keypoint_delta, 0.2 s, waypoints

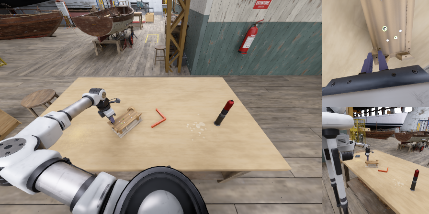R -333 586 442, 0 100 0, 77 0 -64, 16. Base. Head 0 46. Camera 675, 0 72 69, 100 0 0

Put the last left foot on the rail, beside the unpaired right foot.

R500501500496501504506501496 B500500500 E497504
